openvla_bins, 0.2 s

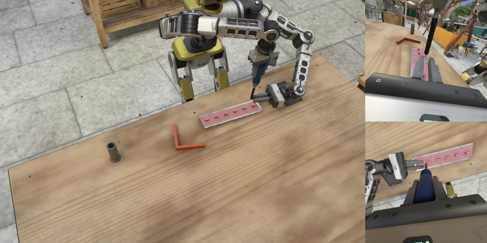R 320 -206 1228, 0 60 80, -94 28 -21, 32. L 342 -107 1369, -98 16 -9, -18 -79 59, 12. Base. Camera 1876, 0 -60 -80

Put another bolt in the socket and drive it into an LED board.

119 141 134 128 128 128 0 124 131 132 132 142 113 27 128 128 128
